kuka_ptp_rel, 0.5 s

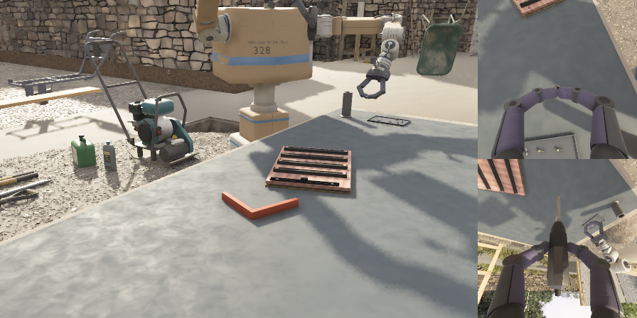R joints 134 16 -99 66 -70 39 6, 503 -76 1154, 28 50 -82, -87 50 1, 22, tips 0 -18 145, 0 21 145. L joints 97 61 -102 108 -40 12 164, 454 222 873, 29 -62 -73, -91 -41 -1, 0, tips 0 7 129, 0 -6 130. Torso joints 413. Base. Camera 1783 -871 1196, -87 37 -33, 39 92 0

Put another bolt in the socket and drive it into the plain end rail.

R: PTP_REL {A1 3.25, A2 -15.64, A3 -15.06, A4 -24.11, A5 2.51, A6 17.66, A7 -5.55}
R: GRIP(7.1)
L: PTP_REL {A1 -13.87, A2 -8.72, A3 7.02, A4 -1.43, A5 21.26, A6 -5.67, A7 0.37}
SET_torso({t1 3.9})
